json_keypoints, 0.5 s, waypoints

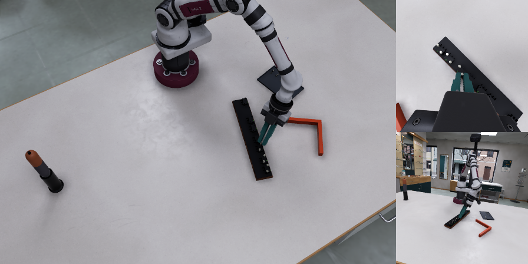R 437 88 45, 13 -36 -92, -93 -37 1, 6. Camera 888 -409 1184, -44 25 -86, 50 86 -1
{"arm": {"points": [421.0, 130.9, 155.5, 448.7, 92.7, 44.5, 424.3, 83.1, 44.8]}}

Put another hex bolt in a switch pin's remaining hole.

{"arm": {"points": [420.9, 132.2, 149.9, 451.4, 95.2, 38.7, 421.4, 83.3, 39.1]}}
